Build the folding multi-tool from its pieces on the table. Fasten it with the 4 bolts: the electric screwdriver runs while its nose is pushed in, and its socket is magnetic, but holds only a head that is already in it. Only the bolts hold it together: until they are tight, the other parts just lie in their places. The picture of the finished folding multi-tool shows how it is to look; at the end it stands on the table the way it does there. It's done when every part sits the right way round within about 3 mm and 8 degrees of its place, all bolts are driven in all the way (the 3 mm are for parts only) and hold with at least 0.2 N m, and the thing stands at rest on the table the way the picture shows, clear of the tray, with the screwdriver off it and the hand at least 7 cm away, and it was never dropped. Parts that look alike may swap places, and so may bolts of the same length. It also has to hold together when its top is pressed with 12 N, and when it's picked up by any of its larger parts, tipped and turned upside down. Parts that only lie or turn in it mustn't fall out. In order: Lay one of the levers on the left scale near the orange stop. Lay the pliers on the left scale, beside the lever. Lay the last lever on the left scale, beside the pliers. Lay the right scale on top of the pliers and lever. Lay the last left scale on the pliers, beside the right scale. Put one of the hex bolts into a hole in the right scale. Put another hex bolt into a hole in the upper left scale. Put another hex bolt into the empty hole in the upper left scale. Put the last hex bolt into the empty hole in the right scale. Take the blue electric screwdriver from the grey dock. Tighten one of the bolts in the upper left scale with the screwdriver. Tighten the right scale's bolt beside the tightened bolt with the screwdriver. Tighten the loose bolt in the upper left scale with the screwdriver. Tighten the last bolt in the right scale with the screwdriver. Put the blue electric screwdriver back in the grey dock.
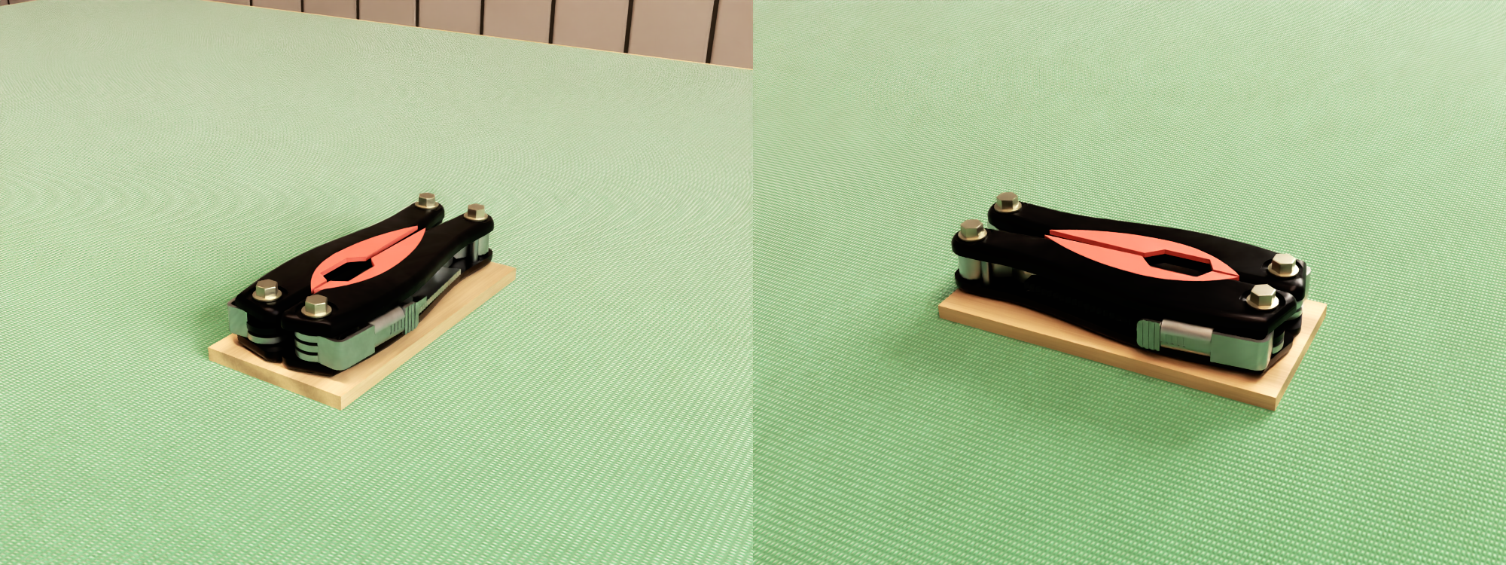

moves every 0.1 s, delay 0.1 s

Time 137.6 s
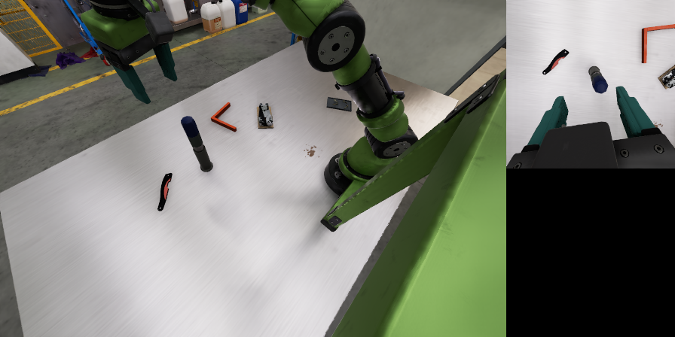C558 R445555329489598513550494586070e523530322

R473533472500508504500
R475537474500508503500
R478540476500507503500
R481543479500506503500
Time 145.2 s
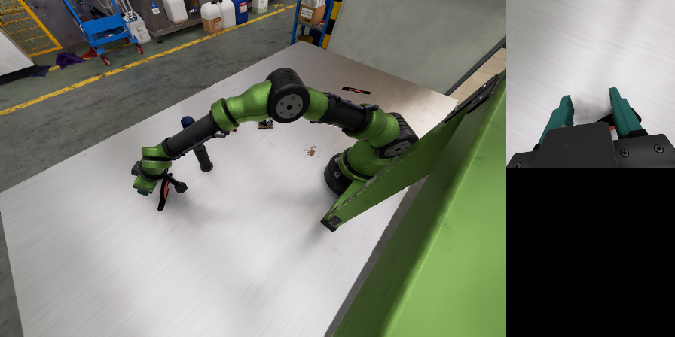C558 R410628314444582511519500598052e512548318

R501507500
R501504500
R501502500
R503501500
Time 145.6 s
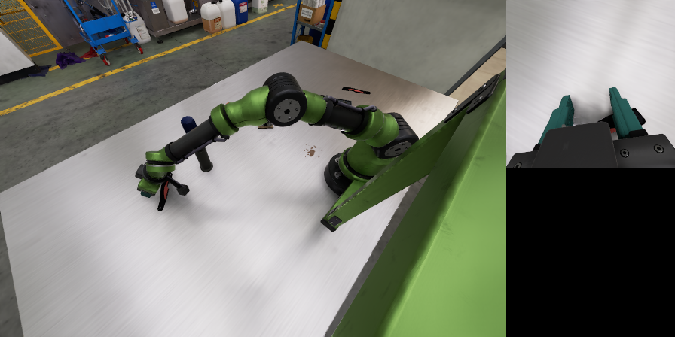C558 R410630314444582511519500598052e512549318

R510500499
R515499498
R517499497
R518501496
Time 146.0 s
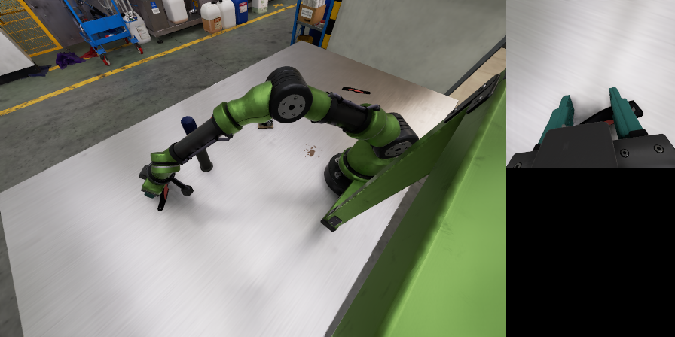C558 R415630313444582511519500598052e515543316

R519502496
R518502497
R519502496
R519503496
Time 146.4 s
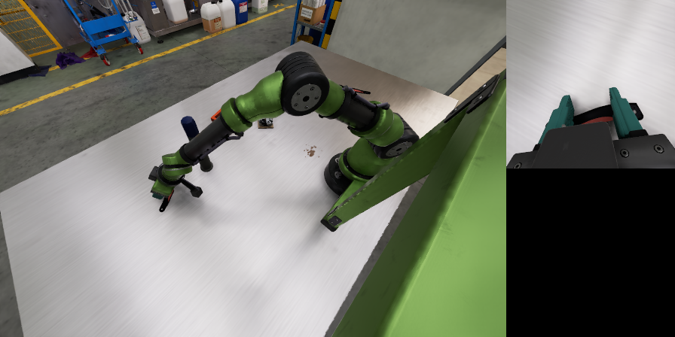C558 R422630312443582511518500598052e518537313

R520503496
R520503496
R520504495e508490497
R520503496
